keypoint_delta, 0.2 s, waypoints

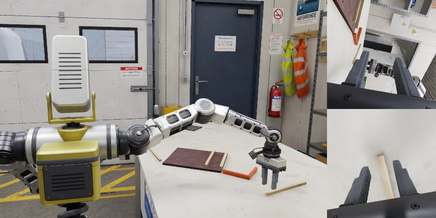R 434 491 1006, 0 100 0, -45 0 90, 37. L -94 402 1227, 98 0 20, 0 -100 1, 40. Base. Camera 1301, 0 17 98, 100 0 0

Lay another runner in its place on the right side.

R508522505497500509504500493 L500500500 B500500500
